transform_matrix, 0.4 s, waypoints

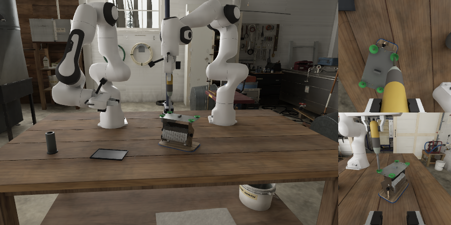R 395 -286 227, 0 99 -14, 100 0 0, 30. L 322 -25 332, 0 0 -100, -98 21 0, 32. Camera 1491 -138 473, -96 9 -27, 9 100 1
right matrix: 0.001 1.000 0.003 0.395 0.140 -0.003 0.990 -0.286 0.990 -0.001 -0.140 0.227; gripper: 0.030
left matrix: -0.207 -0.978 -0.004 0.322 -0.978 0.207 0.000 -0.025 0.001 0.004 -1.000 0.332; gripper: 0.032

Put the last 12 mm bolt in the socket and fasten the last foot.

right matrix: 0.002 1.000 0.003 0.395 0.140 -0.003 0.990 -0.286 0.990 -0.001 -0.140 0.227
left matrix: -0.207 -0.978 -0.004 0.321 -0.978 0.207 0.000 -0.024 0.000 0.004 -1.000 0.329; gripper: 0.001
